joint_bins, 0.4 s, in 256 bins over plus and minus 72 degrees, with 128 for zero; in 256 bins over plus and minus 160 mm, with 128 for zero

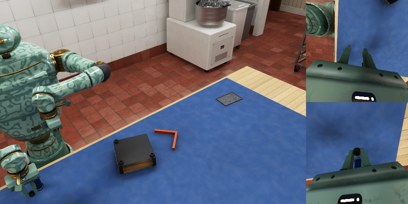R joints 74 24 -67 83 108 -122 -86, 546 -133 135, 1 0 -100, 1 -100 0, 21. L joints 104 20 -87 100 134 -116 29, 454 44 267, 0 0 -100, 100 1 0, 36. Torso joints 302. Base. Camera 1361 -63 1008, -67 45 -59, 59 81 -5

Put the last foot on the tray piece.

135 129 126 130 137 123 134 0 128 128 128 128 128 128 128 84 128 128 128 128
